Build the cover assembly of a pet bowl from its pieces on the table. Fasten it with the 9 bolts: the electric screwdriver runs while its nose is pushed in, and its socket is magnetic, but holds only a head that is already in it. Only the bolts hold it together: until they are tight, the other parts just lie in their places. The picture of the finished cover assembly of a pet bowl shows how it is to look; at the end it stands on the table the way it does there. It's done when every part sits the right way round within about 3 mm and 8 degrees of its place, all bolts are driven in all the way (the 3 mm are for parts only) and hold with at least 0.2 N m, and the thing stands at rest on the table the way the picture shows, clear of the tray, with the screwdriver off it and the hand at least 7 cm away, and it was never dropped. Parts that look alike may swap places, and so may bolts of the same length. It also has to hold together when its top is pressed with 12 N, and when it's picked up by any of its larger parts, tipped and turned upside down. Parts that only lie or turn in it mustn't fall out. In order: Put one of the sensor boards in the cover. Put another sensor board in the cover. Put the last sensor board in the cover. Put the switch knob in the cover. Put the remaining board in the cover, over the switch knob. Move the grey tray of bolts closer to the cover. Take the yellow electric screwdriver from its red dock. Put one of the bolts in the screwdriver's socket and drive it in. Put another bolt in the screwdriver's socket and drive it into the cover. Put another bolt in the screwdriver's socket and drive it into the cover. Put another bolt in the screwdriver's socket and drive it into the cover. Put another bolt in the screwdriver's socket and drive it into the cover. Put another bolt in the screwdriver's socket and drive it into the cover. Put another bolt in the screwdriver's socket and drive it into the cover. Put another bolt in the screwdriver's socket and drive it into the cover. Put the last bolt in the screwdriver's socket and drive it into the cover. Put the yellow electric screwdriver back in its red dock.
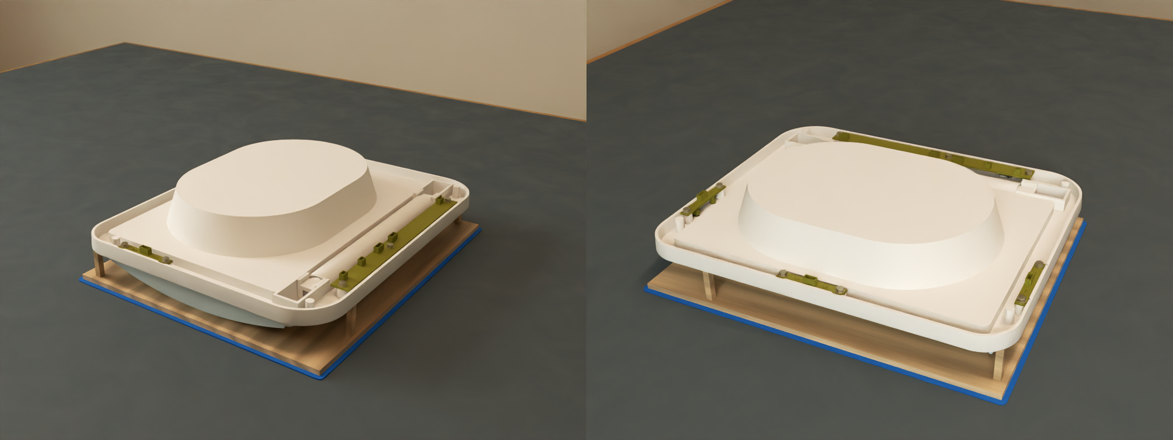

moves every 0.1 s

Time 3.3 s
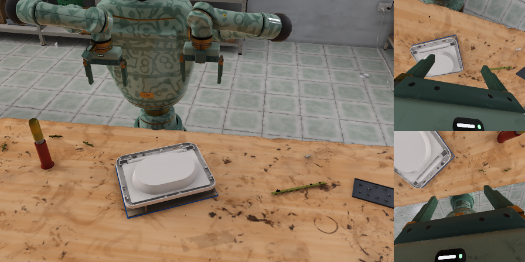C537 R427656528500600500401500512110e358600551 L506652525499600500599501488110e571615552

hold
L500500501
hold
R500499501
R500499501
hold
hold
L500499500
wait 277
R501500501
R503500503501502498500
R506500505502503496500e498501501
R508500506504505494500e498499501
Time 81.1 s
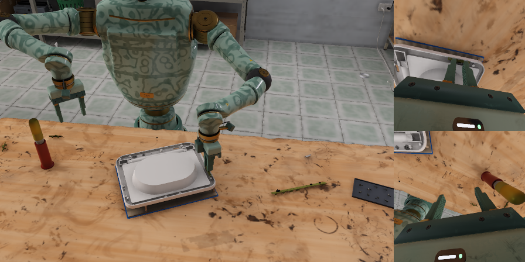C537 R393685518500600499416500445070e335618561 L513715488501600500532500405016e559662544

L500490500
L500495501
L500498501
hold
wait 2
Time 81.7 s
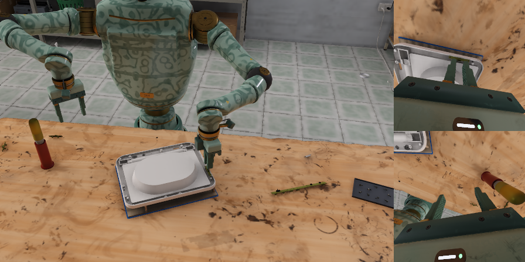C537 R393685518500600499416500445070e335618561 L513713488501600501532500405016e559660544

hold
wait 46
L498495500
L496489500
L489483498
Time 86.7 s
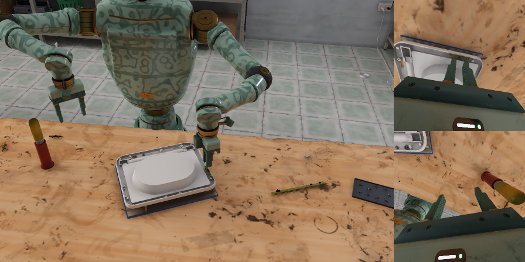C537 R393685518500600499416500445070e335618561 L512711488501600500532500405016e559659543

L484480498500500501500
L484483498
L487489499
L493495499
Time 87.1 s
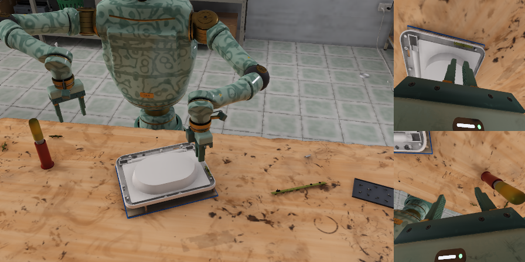C537 R393685518500600499416500445070e335618561 L505704487500600500532500405016e555656539

hold
hold
hold
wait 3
B500500495
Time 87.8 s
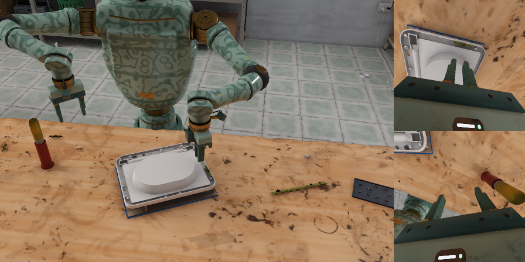C537 R393685518500600499416500445070e335618561 L505704486500600500532501405016e555656539

B500500482
B499500465
B499500451
B499500443
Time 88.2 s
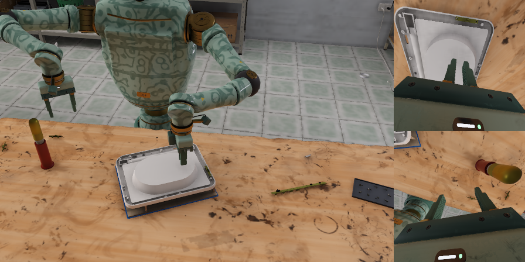C537 R380685527500600499410500456070e330618573 L488704482500600500520501402016e546656529

B499500442
B500500449
B500500463
B500500481
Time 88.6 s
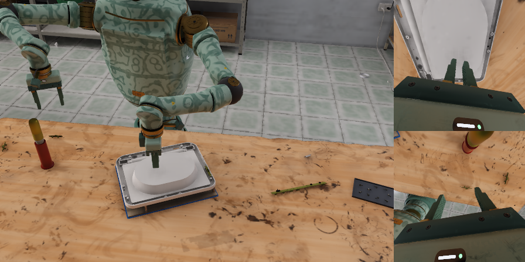C537 R367685538500600499405500468070e323618593 L468704479500600501507501400016e530656517

hold
hold
hold
hold
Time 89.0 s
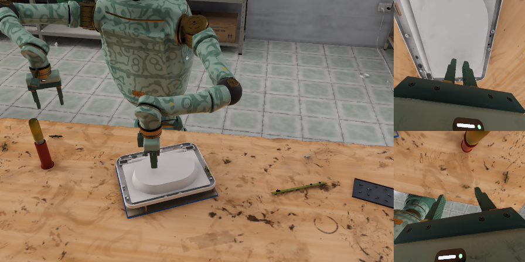C537 R367685538500600499405500469070e323618594 L467704479500600501507501400016e529656516

hold
hold
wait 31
R499502502500501500500
R497508505500504500500
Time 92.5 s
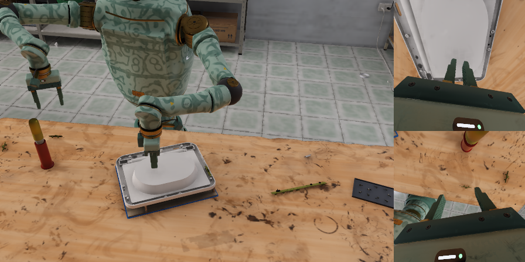C537 R367686538500600499405500470070e322618594 L467704479500600501507501400016e529656516

R493518509500507500500
R489528515500511500500
R487536518500513500500
R487541517500513500500
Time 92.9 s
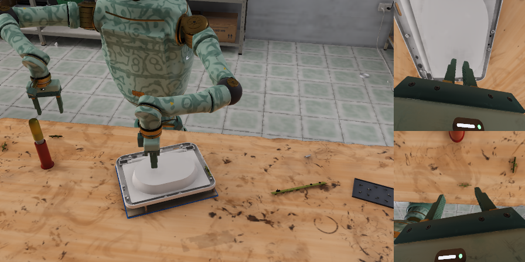C537 R362699544500600499401500486070e319624599 L467704479500600501507501400016e529656516

R488544516500512500500
R489545515500511500500
R491543513499509500500
R493537509499506500500
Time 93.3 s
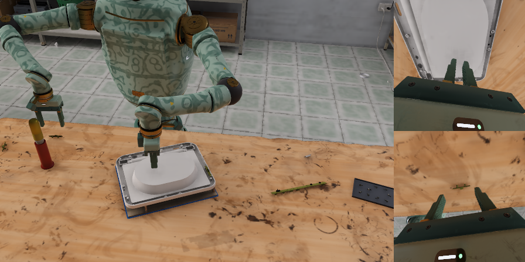C537 R358719550500600499400500502070e317634603 L467704479500600500507501400016e529656516

R496529506500504500500
R498517503
R500508501
hold
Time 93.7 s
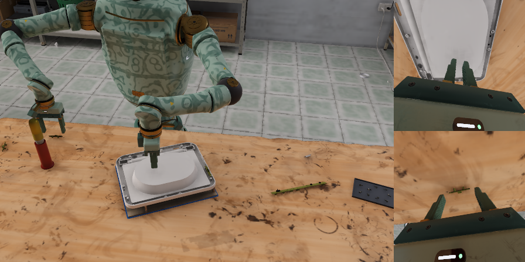C537 R357726551500600500400500504070e317639603 L467704479500600500507500400016e529656516

R500500500
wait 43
R501502501
R501506501
R501510501500499500500
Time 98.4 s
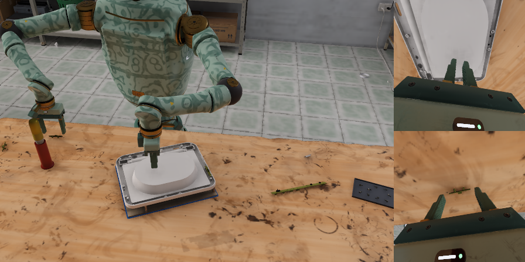C537 R357727551500600499400500504070e317640603 L467704479500600500507501400016e529656516

R500511502
R500508501
R501505501
R500503500
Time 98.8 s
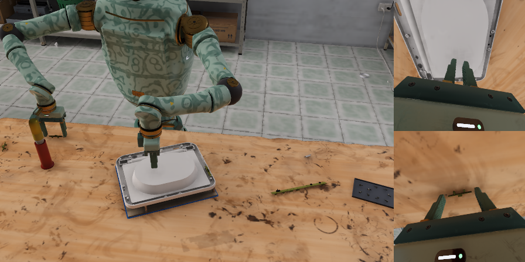C537 R357731551500600500400500503070e318642602 L467704479500600500507501400016e529656516

R500502500
R500501501
R500501501
hold
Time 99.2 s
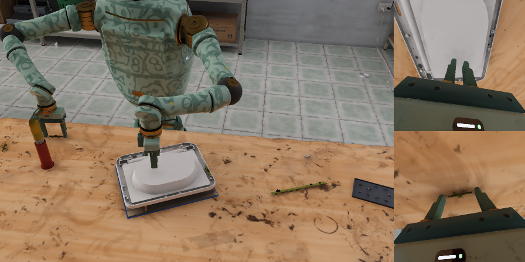C537 R357732551500600499400500503070e318643602 L467704479500600501507501400016e529656516

hold
R501499501500500500494
hold
R500500500
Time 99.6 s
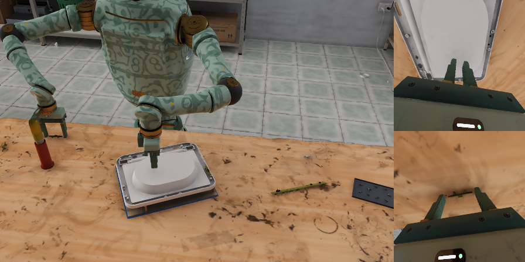C537 R357732552500600499400500503070e318643602 L467704479500600501507501400016e529656516

hold
hold
R500499501500500500494
hold
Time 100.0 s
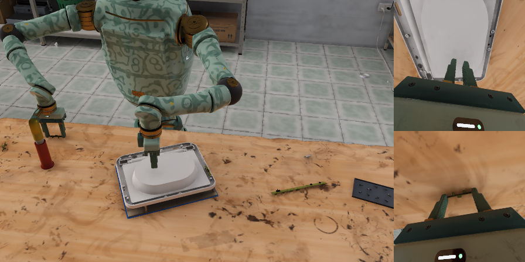C537 R357732552500600500400500503057e318643602 L467704479500600501507501400016e529656516

R500499500500500500495
hold
hold
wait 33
R500498501
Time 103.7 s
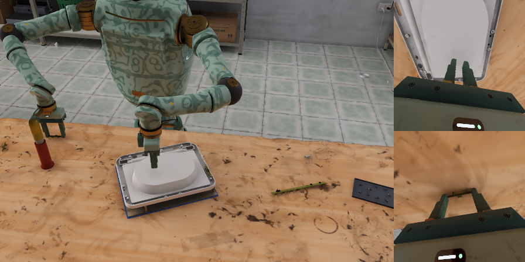C537 R357732551500600500400500503056e318643602 L467704479500600501507501400016e529656516

R500494500
R501488499500498501500
R502484499501494504500
R504481497503489507500
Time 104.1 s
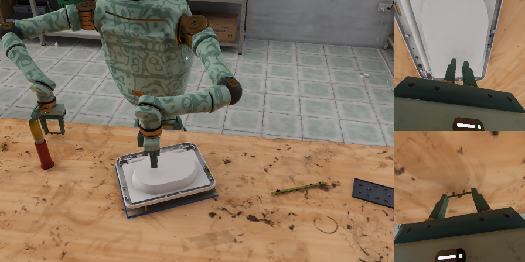C537 R358726551496600500400496497056e318640602 L467704479500600500507500400016e529656516

R506480494504483511500
R508481492505479513500e515483468
R511481490505477514500
R513481489505477515500 L497497502501497501500
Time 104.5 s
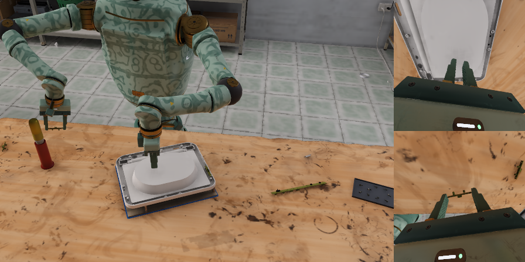C537 R362718547476597503409478464056e324633589 L467704479500600501507501400016e529656516

R514482488505476516500 L492494504502494501504
R514482487505476515500 L483489507503489502500
R515482485505477515500 L475483511504483502500
R516482485505477515500 L469477513505480502500
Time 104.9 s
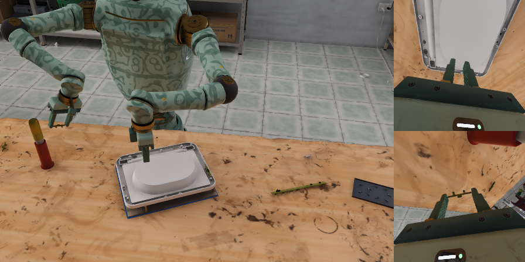C537 R367711542456590498431465437056e336627574 L460700481497600505524505403020e525653514

R517483484505476515500 L466474514505480502500
R518484484505476515500 L464473515506481502500
R519484483505476515500 L463473516506482501500
R519485483505476515500 L463473517506483500500
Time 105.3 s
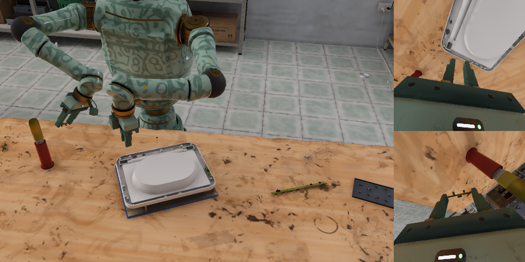C537 R376703533438577483473459413056e351622564 L443687488492599512553514417020e515645510

R519485483505476515500 L462474517505483500500
R520485483505476515500 L461475518505483499500
R520485482505476515500 L461477519506483498500
R520486482504476514500e521501492 L460480519506482497500
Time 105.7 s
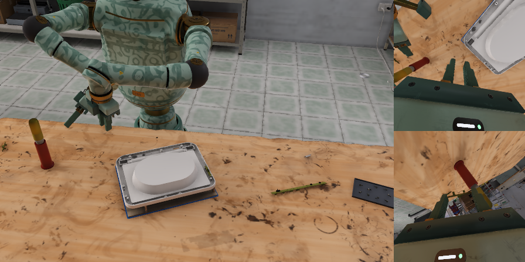C537 R385696525431564465516465408056e364619558 L425676496491598518574519435020e501635508

R520487482504476514500 L459483519506481497500
R520488482505476515500 L462489520505481497500
R520488483505476515500 L468496520505482496500
R520489484504476514500 L477504516504486497500
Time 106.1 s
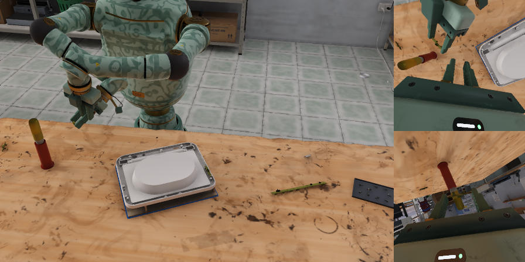C537 R394691517435552444554480418056e371620556 L410673504491597524590518460020e485629510

R519489484504476514500e501508499 L485511511502492498500
R519489485505476515500 L493513506501496499500e494511502
R519490486505476515500 L498509503
R517491488504477514500 L500505502
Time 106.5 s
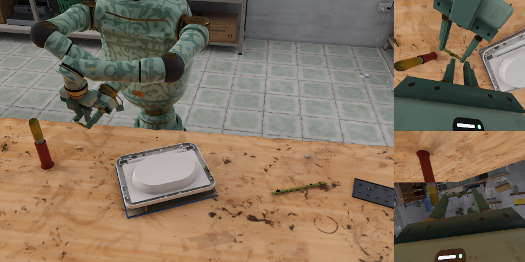C537 R401687511446544428580499439056e371623555 L407678507491596525592517465020e481632511

R515492491504478513500
R512494493503482510500
R508495495502488507500
R504497498501494504500
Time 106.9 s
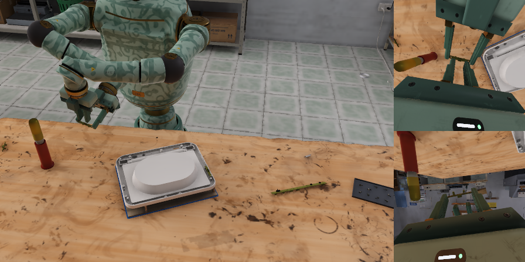C537 R406684507460540417592516464056e368622556 L407678507491596525592517465020e482632511

R502499500 L500500500
hold
hold
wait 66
L501502501
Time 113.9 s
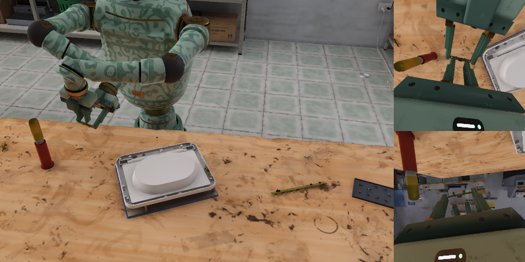C537 R407684507461540417592516464056e368622556 L407678507491596525592517465020e482632511

L501504501
L501507501500501500500
L501509502
L501507502
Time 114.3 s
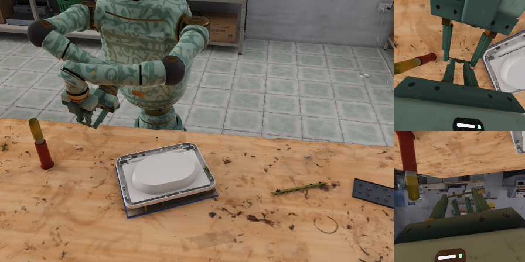C537 R407684507461540417592516464056e368622556 L407682507491596525592517464020e482634511

L500504501
L500503501
L500503501
L500502501
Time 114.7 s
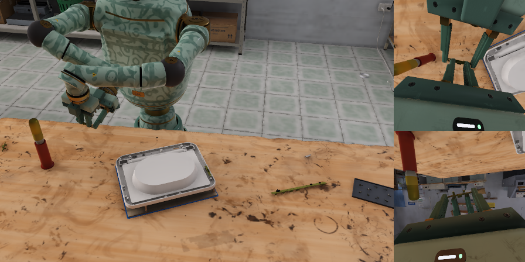C537 R407684507461540417592516464056e368622556 L407683507491596525592517464020e482635511

hold
L500500502
L500500501500500500492
hold
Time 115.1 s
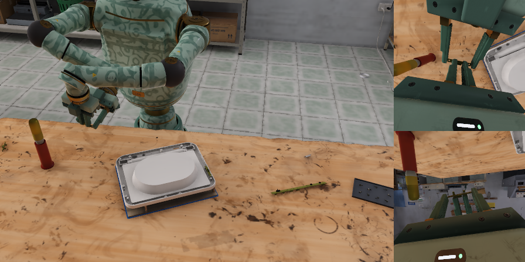C537 R407684507461540417592516464056e368622556 L407683507491596525592517464012e482635511

L500499501500500500495
hold
hold
hold
L501500500500500500497
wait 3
L500499501
hold
hold
